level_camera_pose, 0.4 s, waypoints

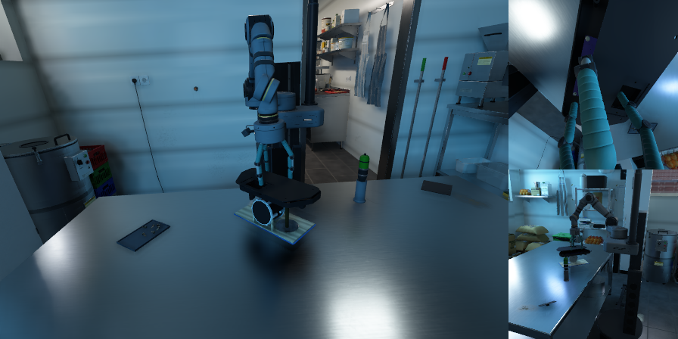R 49 349 795, 5 100 5, 27 4 -96, 107. Base. Camera 512, -2 37 93, 100 5 0
R512587449505600505527504404107 B500500500

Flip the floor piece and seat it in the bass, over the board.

R514587454506600506527504404098
